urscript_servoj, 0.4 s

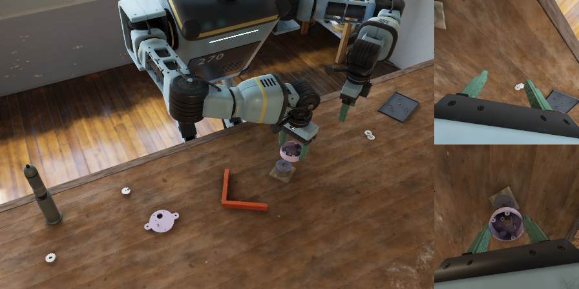R joints 122 5 -97 86 92 -83 -28, 487 44 844, -1 0 -100, -95 -32 0, 67. L joints 118 58 -84 119 -90 94 -89, 451 268 893, 0 0 -100, -51 86 0, 80. Torso joints 356. Base. Camera 1136 -538 1727, -62 31 -72, 44 90 1
servoj([2.1210, 0.0908, -1.6946, 1.4951, 1.6001, -1.4473, -0.4932]) # right
rq_move(99) # right
servoj([2.0547, 1.0170, -1.4665, 2.0692, -1.5643, 1.6374, -1.5522]) # left
rq_move(71) # left
set_torso([0.356])
set_base([0.000, 0.000, 0.0000])

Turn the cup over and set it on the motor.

servoj([2.0884, 0.1601, -1.7020, 1.5139, 1.5836, -1.4286, -0.5444]) # right
rq_move(122) # right
servoj([2.0545, 1.0179, -1.4664, 2.0694, -1.5643, 1.6371, -1.5529]) # left
